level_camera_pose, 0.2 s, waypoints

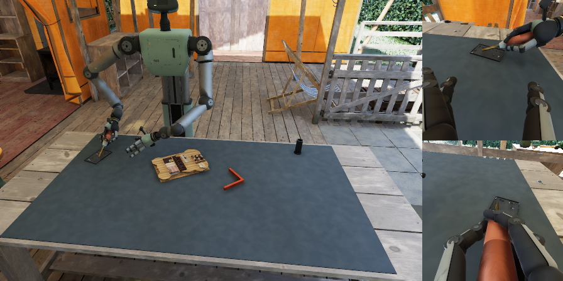R -687 919 1518, -10 46 -88, -99 -14 4, 26, tips 0 -15 144, 23 -7 144, 0 29 147, -23 -2 145. L -493 899 1441, -90 42 8, 9 0 100, 126, tips 0 76 145, 23 -102 130, 0 -74 147, -23 -102 129. Base. Camera 987, 0 52 86, 100 0 0
R328730630490546412401486504026t500500500i500500500m500500500r500500500 L377725610410542508509500600126t500500500i500500500m500500500r500500500 B500500500

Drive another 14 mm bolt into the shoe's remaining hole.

R328730628490546412401486504012t500523489i500498499m500469487 Li500498498
